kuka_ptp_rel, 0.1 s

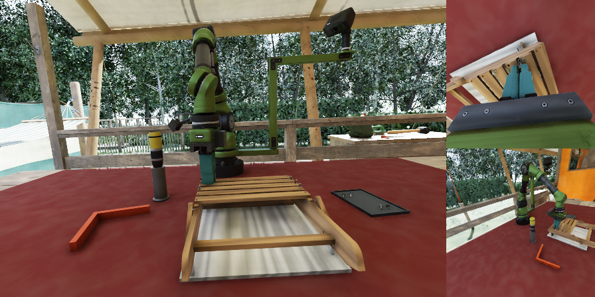R joints 20 21 20 112 -24 57 -90, 380 -21 93, 0 0 -100, -98 19 0, 6. Camera 864 39 243, -99 -4 -16, -4 100 -5

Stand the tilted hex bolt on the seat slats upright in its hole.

PTP_REL {A1 0.01, A2 -0.05, A3 0.01, A4 -0.03, A5 0.00, A6 0.07, A7 -0.03}
GRIP(0.1)
